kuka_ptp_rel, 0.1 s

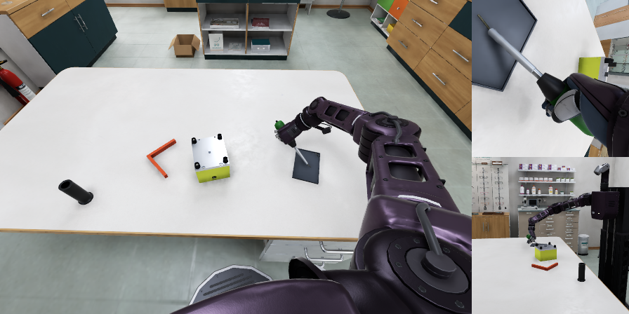R joints 65 52 -92 48 130 -55 -152, 558 -368 810, 60 -6 -80, -36 87 -33, 0, tips 11 38 99, 17 35 102, 5 27 99, -10 38 102, -24 41 91. Torso joints 687. Base. Head -18 54. Camera 121 -26 1398, 56 -18 -81, -31 -95 0

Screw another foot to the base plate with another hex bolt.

PTP_REL {A1 -0.11, A2 0.67, A3 -0.01, A4 1.07, A5 -0.15, A6 0.36, A7 0.27}
